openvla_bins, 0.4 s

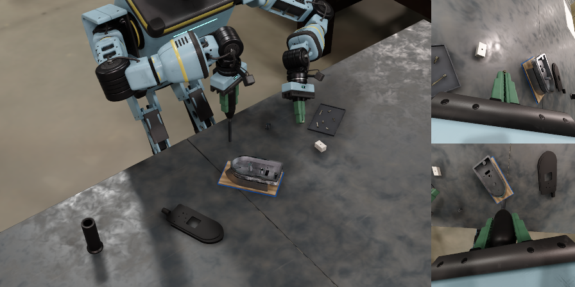R 40 -114 1716, 4 73 69, -61 56 -56, 35. L 282 -79 1981, 6 99 -12, -78 -3 -62, 2. Base. Camera 2164, -4 -72 -69

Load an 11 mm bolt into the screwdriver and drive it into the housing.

172 99 155 128 124 123 0 84 130 102 67 191 159 0 128 128 128
